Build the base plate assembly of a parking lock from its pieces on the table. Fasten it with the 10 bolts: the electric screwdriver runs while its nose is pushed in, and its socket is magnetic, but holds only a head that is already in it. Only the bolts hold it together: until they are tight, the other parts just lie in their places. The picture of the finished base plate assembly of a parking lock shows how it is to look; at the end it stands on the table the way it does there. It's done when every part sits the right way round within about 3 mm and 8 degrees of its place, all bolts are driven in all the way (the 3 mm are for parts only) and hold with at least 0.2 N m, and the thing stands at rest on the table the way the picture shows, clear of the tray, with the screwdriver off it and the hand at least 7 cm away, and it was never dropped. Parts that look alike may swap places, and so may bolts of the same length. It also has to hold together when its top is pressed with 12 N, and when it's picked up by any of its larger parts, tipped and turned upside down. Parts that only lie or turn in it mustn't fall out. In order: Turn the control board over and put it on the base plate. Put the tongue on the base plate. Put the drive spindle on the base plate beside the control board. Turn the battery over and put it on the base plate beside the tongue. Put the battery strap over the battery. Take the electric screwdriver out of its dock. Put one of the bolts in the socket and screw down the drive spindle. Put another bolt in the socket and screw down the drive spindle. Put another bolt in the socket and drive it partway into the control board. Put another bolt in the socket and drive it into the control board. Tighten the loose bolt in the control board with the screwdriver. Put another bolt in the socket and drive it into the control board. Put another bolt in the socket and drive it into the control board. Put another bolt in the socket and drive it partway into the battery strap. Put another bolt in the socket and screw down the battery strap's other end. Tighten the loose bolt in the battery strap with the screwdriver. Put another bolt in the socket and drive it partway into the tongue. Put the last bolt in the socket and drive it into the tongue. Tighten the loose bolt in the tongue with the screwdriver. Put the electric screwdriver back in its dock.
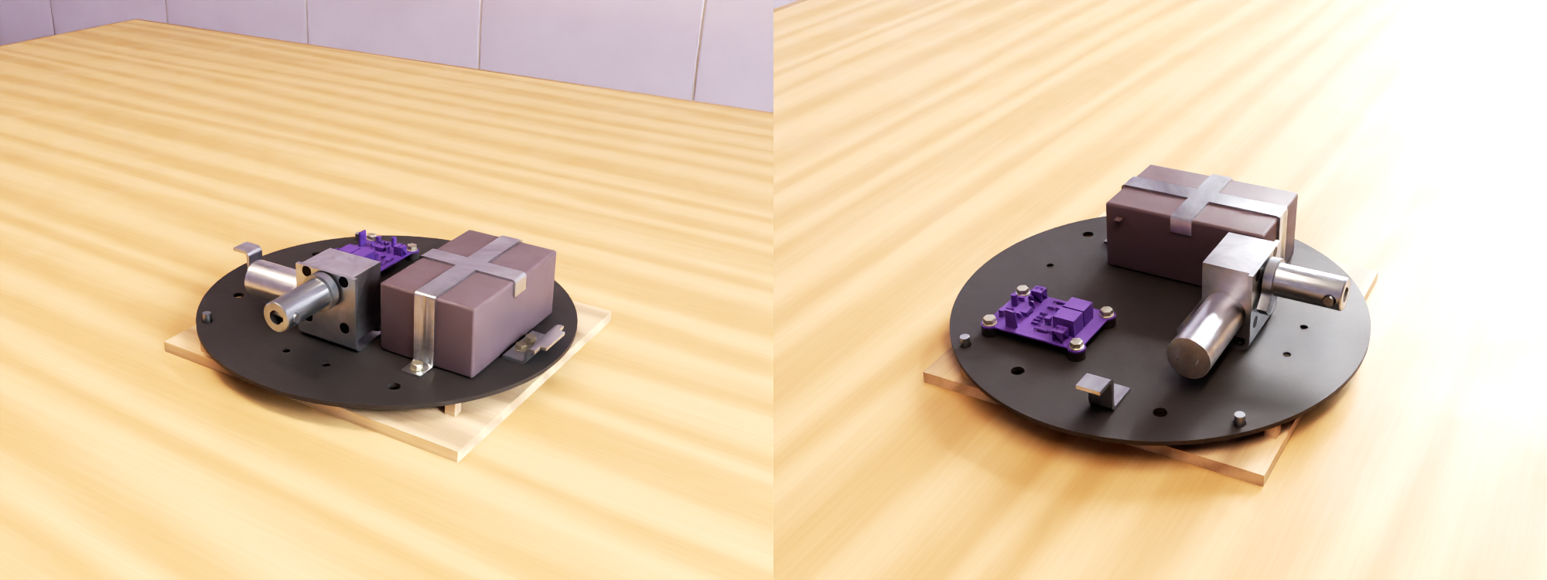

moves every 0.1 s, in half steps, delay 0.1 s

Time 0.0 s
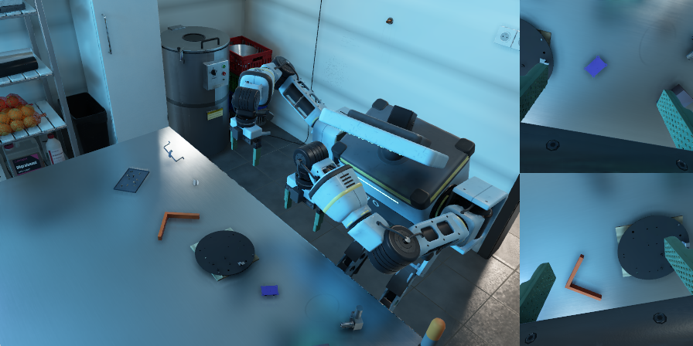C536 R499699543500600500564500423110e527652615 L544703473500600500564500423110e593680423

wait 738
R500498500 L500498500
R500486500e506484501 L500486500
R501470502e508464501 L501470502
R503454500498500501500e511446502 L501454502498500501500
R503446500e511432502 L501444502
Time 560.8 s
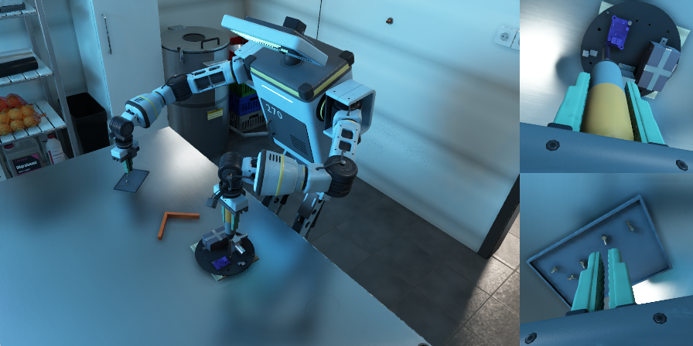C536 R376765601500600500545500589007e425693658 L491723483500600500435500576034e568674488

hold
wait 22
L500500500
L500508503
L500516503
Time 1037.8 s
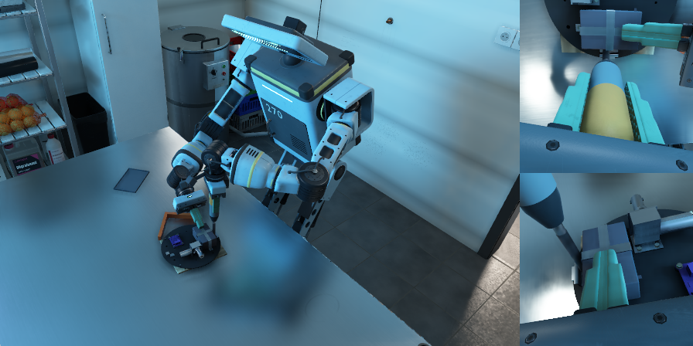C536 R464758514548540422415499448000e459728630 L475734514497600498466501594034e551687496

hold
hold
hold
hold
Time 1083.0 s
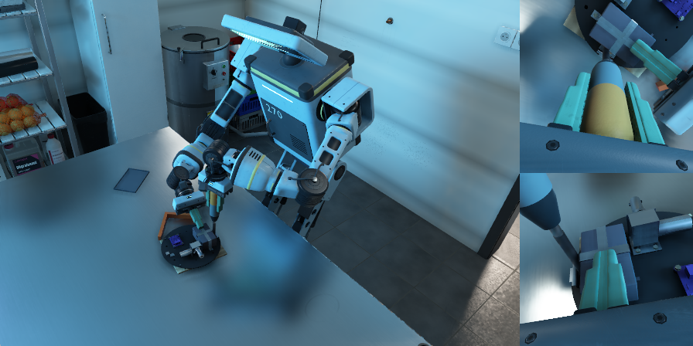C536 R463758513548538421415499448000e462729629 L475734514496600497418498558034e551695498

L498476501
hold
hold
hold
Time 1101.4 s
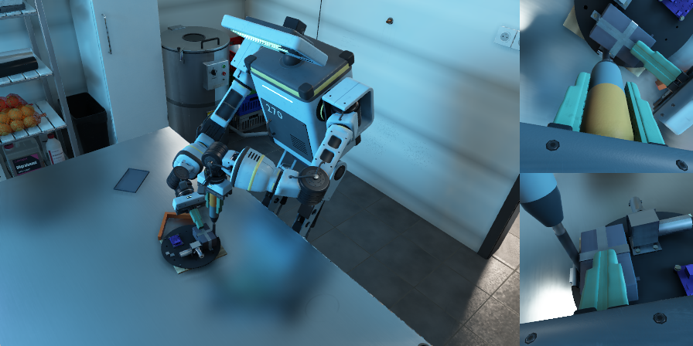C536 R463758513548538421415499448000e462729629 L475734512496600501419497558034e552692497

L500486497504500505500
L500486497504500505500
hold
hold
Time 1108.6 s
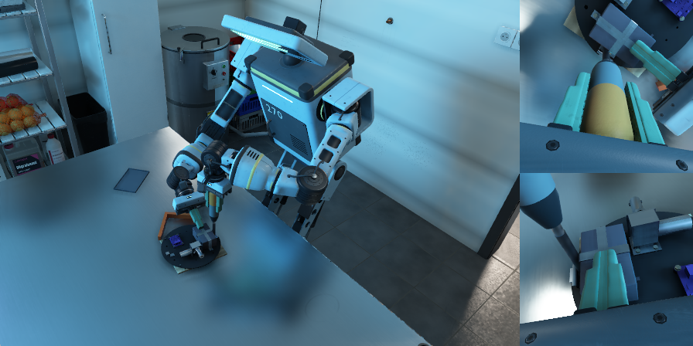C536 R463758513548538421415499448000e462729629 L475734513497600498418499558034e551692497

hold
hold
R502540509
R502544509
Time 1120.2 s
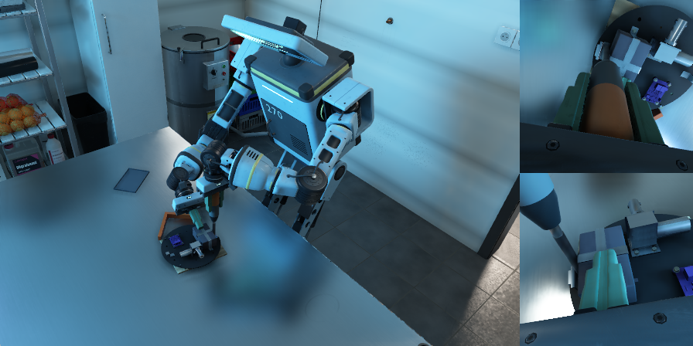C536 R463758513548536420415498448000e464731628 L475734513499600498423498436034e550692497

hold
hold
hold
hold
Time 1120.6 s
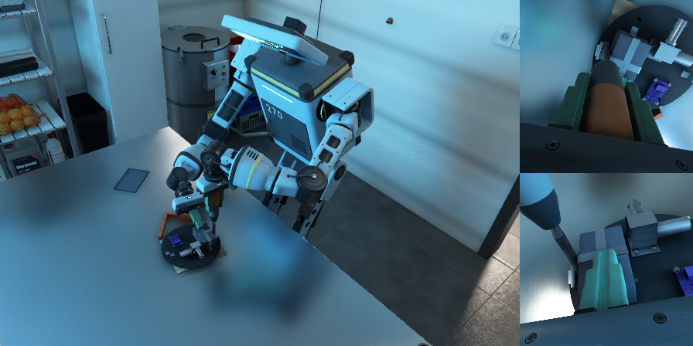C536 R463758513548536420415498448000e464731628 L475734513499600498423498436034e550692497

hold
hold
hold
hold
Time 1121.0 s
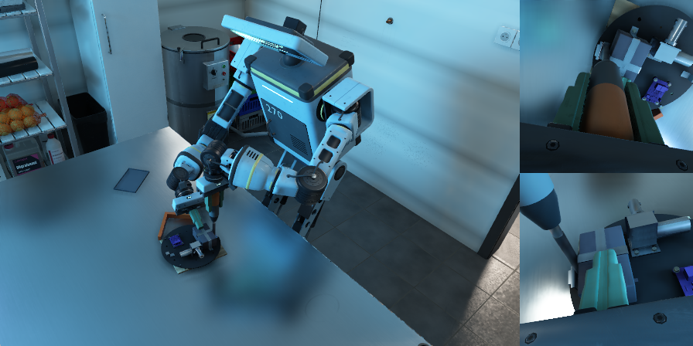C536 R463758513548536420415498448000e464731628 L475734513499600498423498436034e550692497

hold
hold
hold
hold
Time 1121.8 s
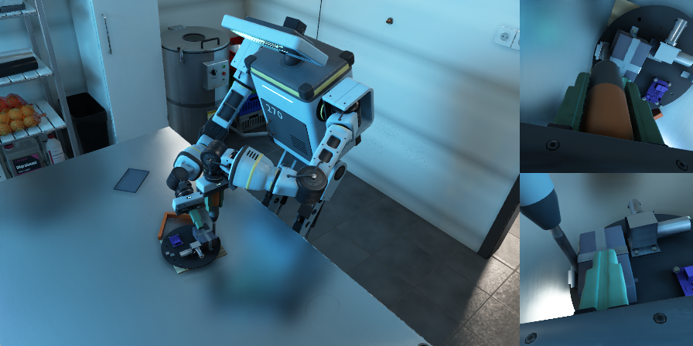C536 R463758513548536420415498448000e464731628 L475734513499600498423498436034e550692497

hold
hold
hold
hold
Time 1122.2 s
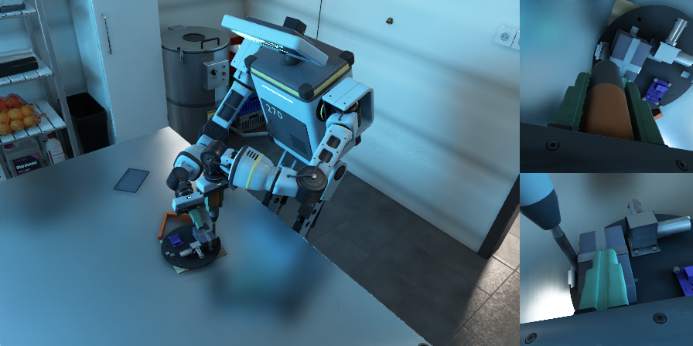C536 R463758513548536420415498448000e464731628 L475734513499600498423498436034e550692497

hold
hold
hold
hold
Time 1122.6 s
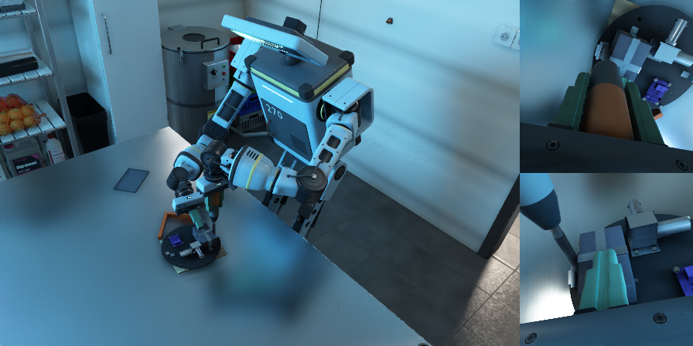C536 R463758513548536420415498448000e464731628 L475734513499600498423498436034e550692497

hold
hold
hold
hold
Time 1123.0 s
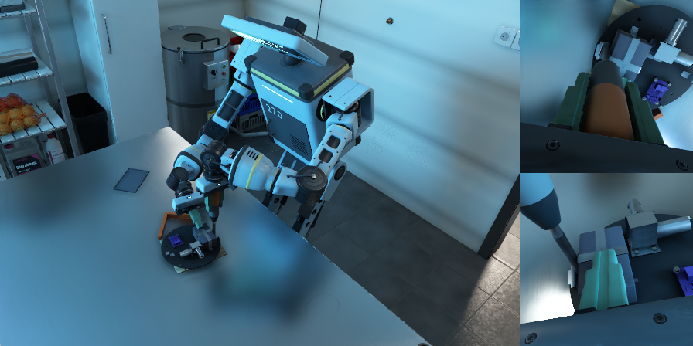C536 R463758513548536420415498448000e464731628 L475734513499600498423498436034e550692497

hold
hold
hold
hold
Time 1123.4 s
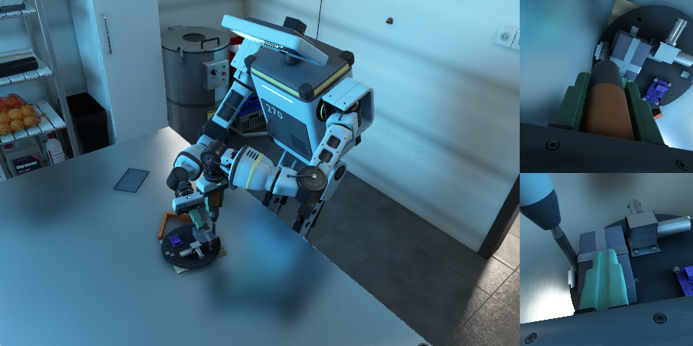C536 R463758513548536420415498448000e464731628 L475734513499600498423498436034e550692497

hold
hold
hold
hold
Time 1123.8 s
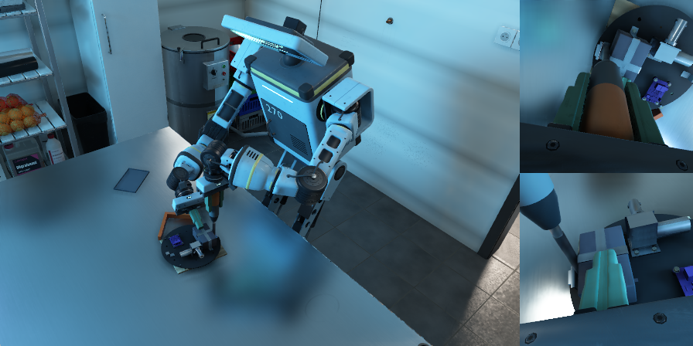C536 R463758513548536420415498448000e464731628 L475734513499600498423498436034e550692497

hold
hold
hold
hold
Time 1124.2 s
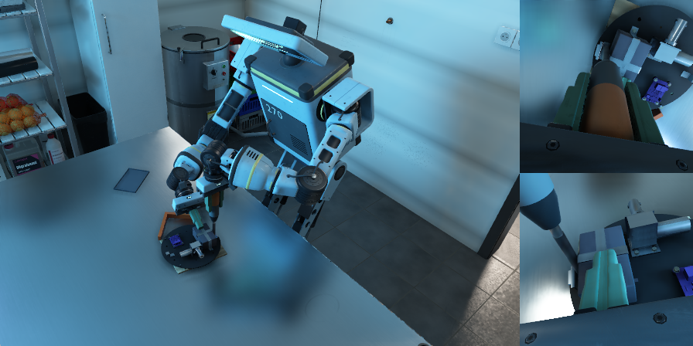C536 R463758513548536420415498448000e464731628 L475734513499600498423498436034e550692497

hold
hold
hold
hold
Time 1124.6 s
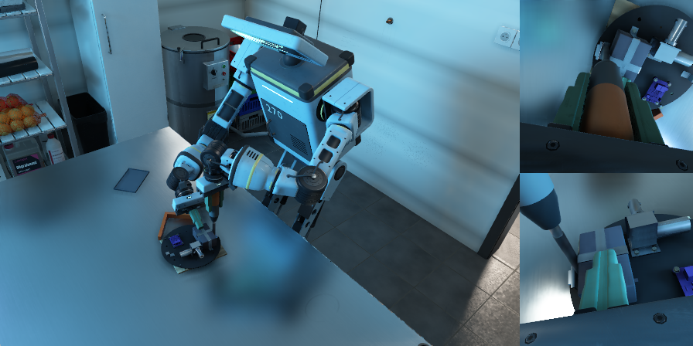C536 R463758513548536420415498448000e464731628 L475734513499600498423498436034e550692497

hold
hold
hold
hold
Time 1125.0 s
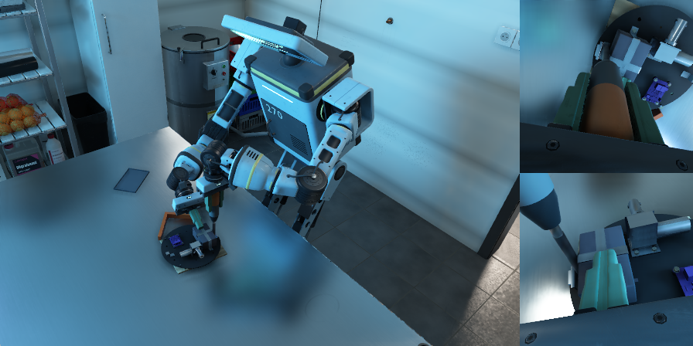C536 R463758513548536420415498448000e464731628 L475734513499600498423498436034e550692497

hold
hold
hold
hold
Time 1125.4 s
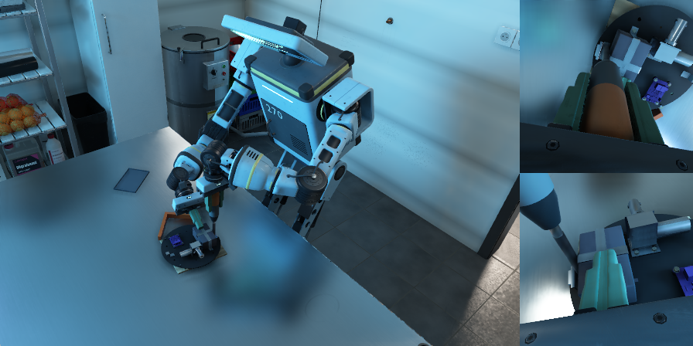C536 R463758513548536420415498448000e464731628 L475734513499600498423498436034e550692497

hold
hold
hold
hold
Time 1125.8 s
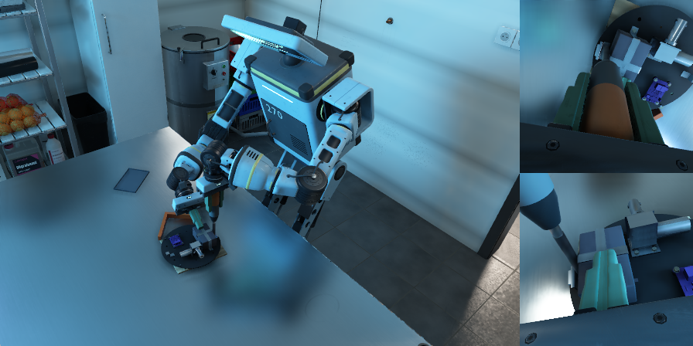C536 R463758513548536420415498448000e464731628 L475734513499600498423498436034e550692497

hold
hold
hold
hold
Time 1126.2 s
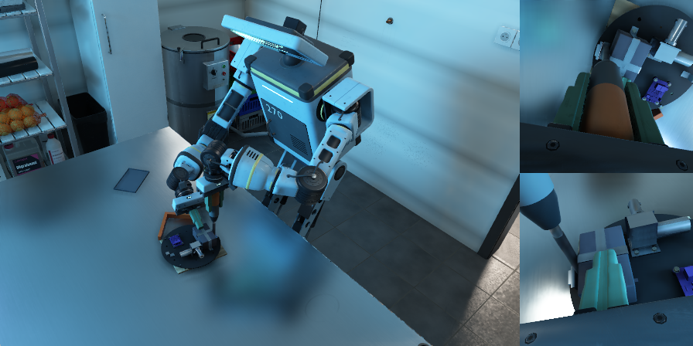C536 R463758513548536420415498448000e464731628 L475734513499600498423498436034e550692497

hold
hold
hold
hold
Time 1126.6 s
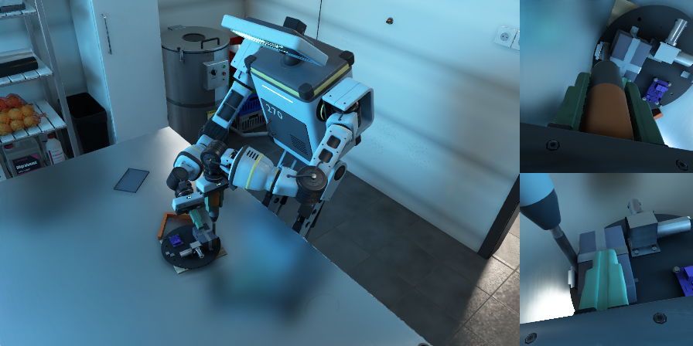C536 R463758513548536420415498448000e464731628 L475734513499600498423498436034e550692497

hold
hold
hold
hold
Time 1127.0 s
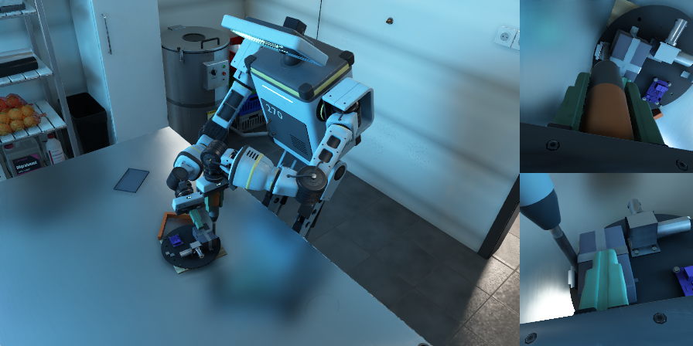C536 R463758513548536420415498448000e464731628 L475734513499600498423498436034e550692497

hold
hold
hold
hold
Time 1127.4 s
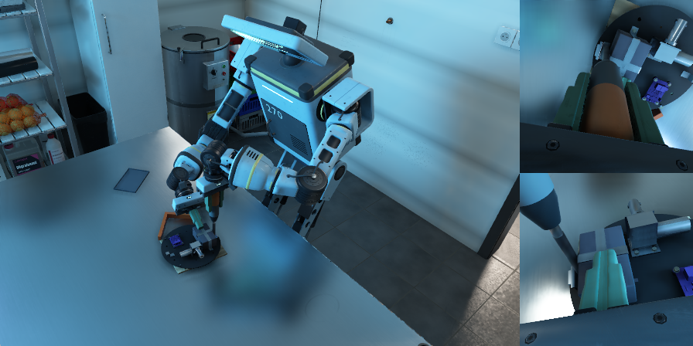C536 R463758513548536420415498448000e464731628 L475734513499600498423498436034e550692497

hold
hold
hold
hold
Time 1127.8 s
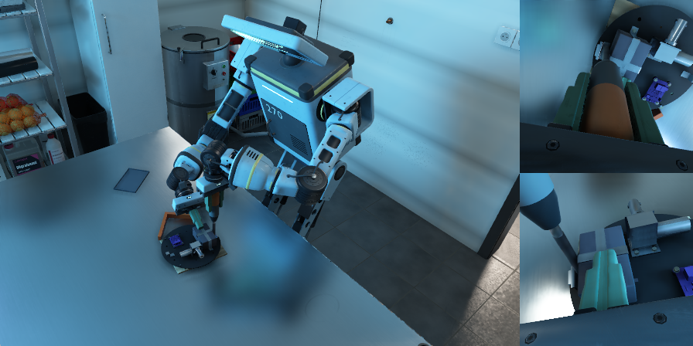C536 R463758513548536420415498448000e464731628 L475734513499600498423498436034e550692497

hold
hold
hold
hold
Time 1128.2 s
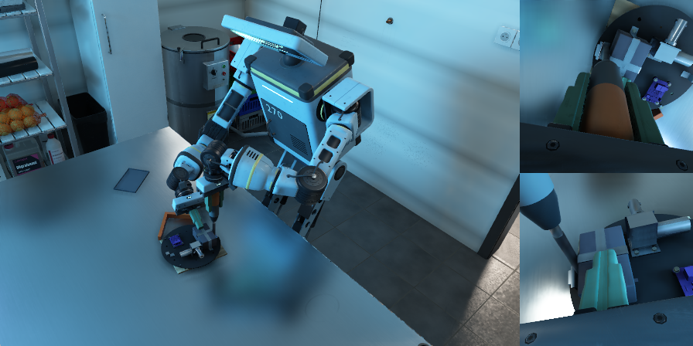C536 R463758513548536420415498448000e464731628 L475734513499600498423498436034e550692497

hold
hold
hold
hold
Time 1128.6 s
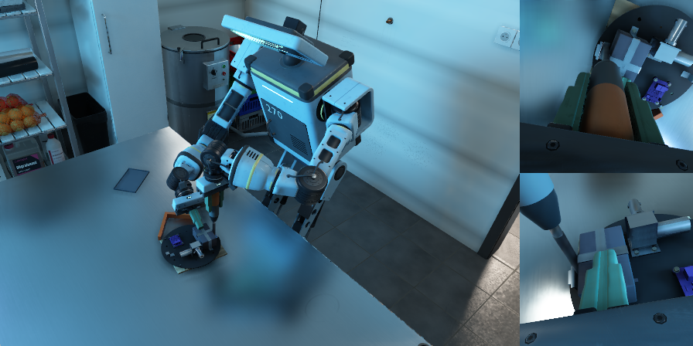C536 R463758513548536420415498448000e464731628 L475734513499600498423498436034e550692497

hold
hold
hold
hold
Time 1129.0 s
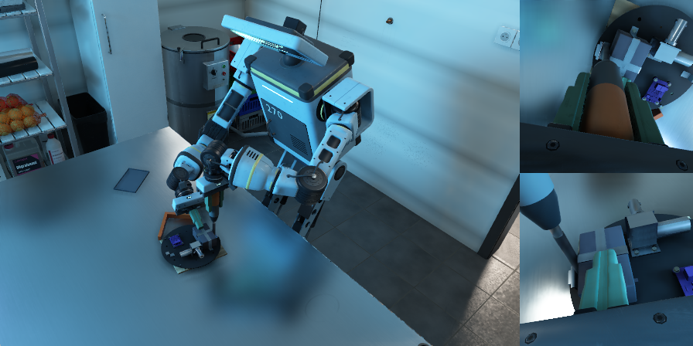C536 R463758513548536420415498448000e464731628 L475734513499600498423498436034e550692497

hold
hold
hold
hold
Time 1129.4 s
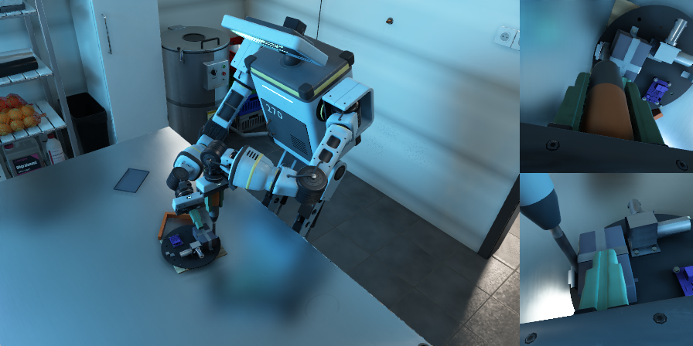C536 R463758513548536420415498448000e464731628 L475734513499600498423498436034e550692497

hold
hold
hold
hold
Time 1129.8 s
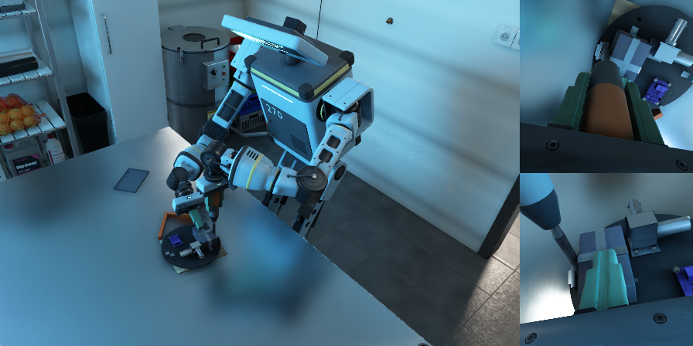C536 R463758513548536420415498448000e464731628 L475734513499600498423498436034e550692497

hold
hold
hold
hold
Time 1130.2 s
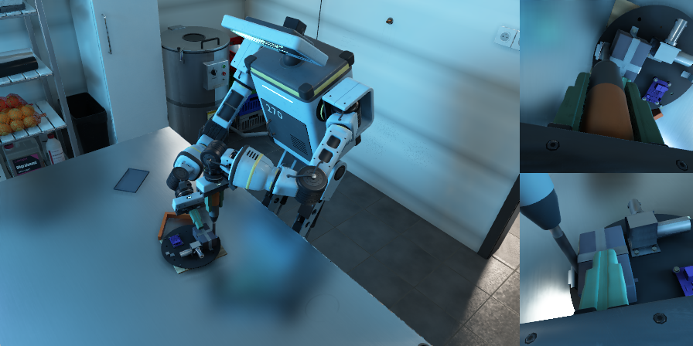C536 R463758513548536420415498448000e464731628 L475734513499600498423498436034e550692497

hold
hold
hold
hold
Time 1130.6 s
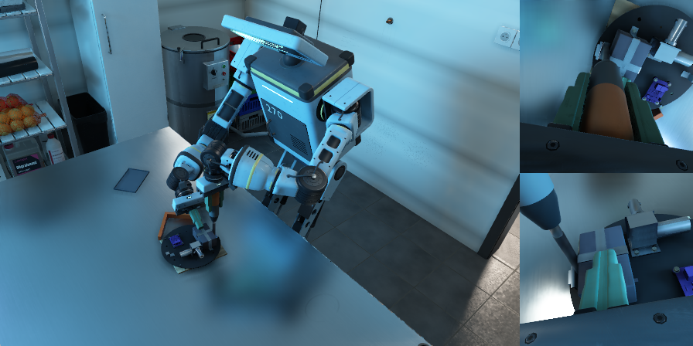C536 R463758513548536420415498448000e464731628 L475734513499600498423498436034e550692497

hold
hold
hold
hold
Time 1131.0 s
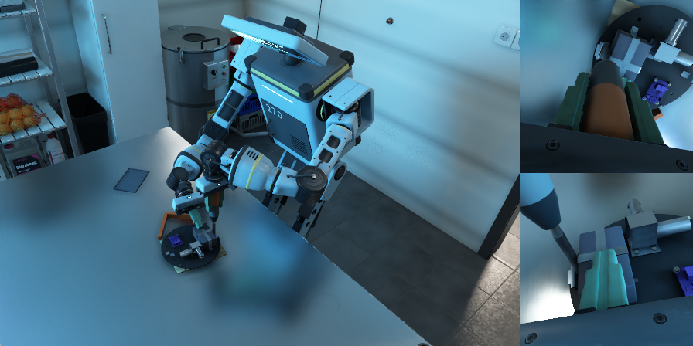C536 R463758513548536420415498448000e464731628 L475734513499600498423498436034e550692497

hold
hold
hold
hold
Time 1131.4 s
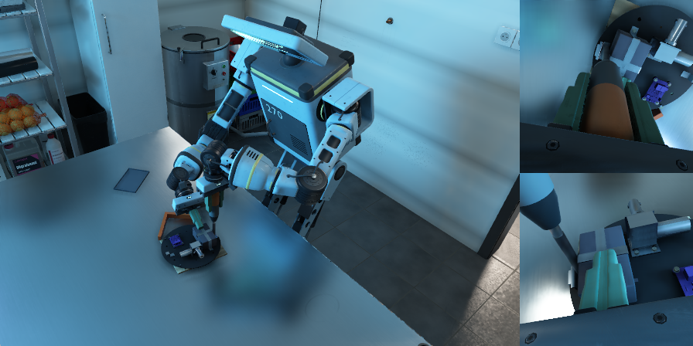C536 R463758513548536420415498448000e464731628 L475734513499600498423498436034e550692497

hold
hold
hold
hold
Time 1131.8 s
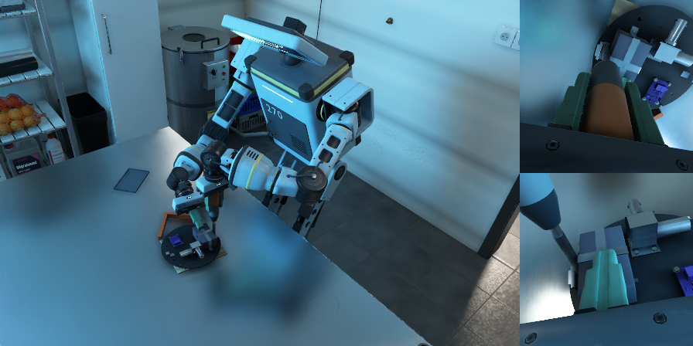C536 R463758513548536420415498448000e464731628 L475734513499600498423498436034e550692497

hold
hold
hold
hold
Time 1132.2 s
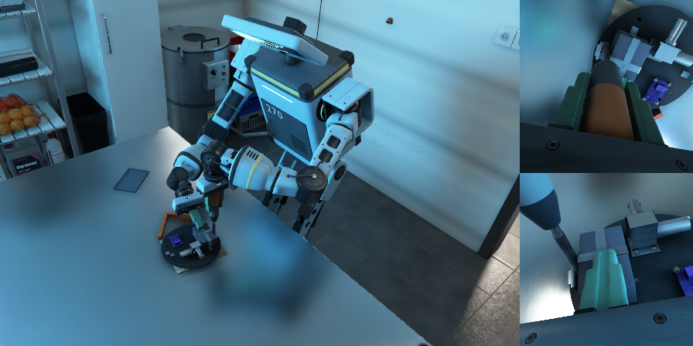C536 R463758513548536420415498448000e464731628 L475734513499600498423498436034e550692497

hold
hold
hold
hold
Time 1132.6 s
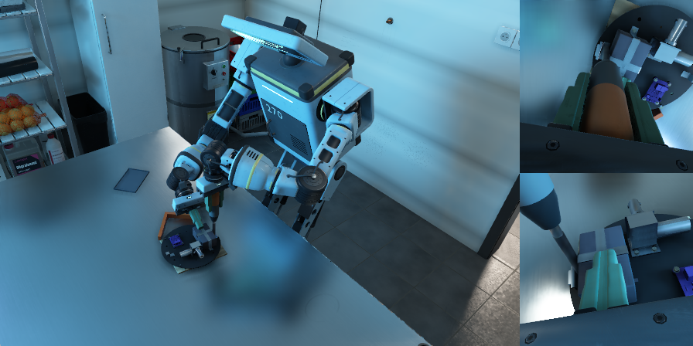C536 R463758513548536420415498448000e464731628 L475734513499600498423498436034e550692497

L496478498
L496480498
L496484498
L494490499
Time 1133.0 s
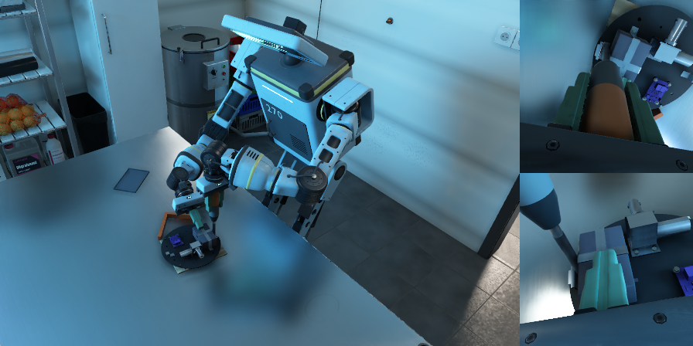C536 R463758513548536420415498448000e464731628 L475734513498600498423498436034e550692497

L494494499
L494498499
L496502498
L496504498
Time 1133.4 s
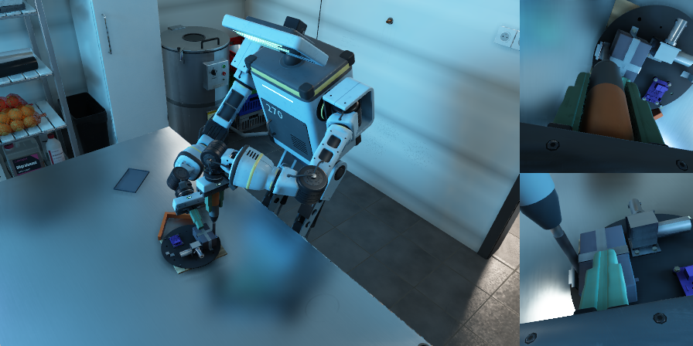C536 R463758513548536420415498448000e464730628 L475734514498600498423498436034e550692497

L496506498
hold
hold
hold
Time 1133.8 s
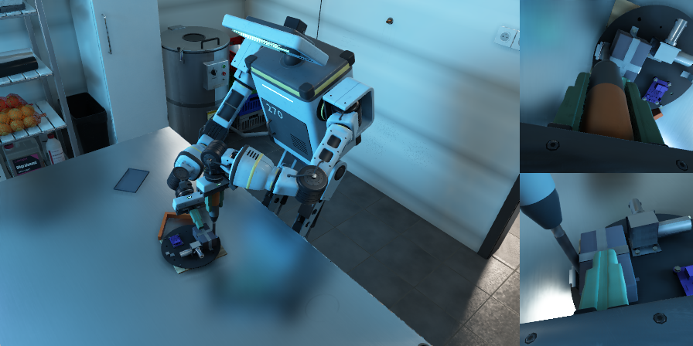C536 R463758513548536420415498448000e464731628 L475734514498600498423497436034e550692497

hold
hold
hold
hold
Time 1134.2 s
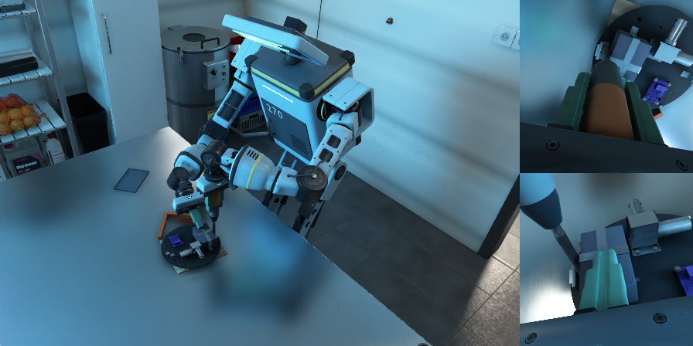C536 R463758513548536420415498448000e464731628 L475734514498600498423497436034e550692497

hold
hold
hold
hold
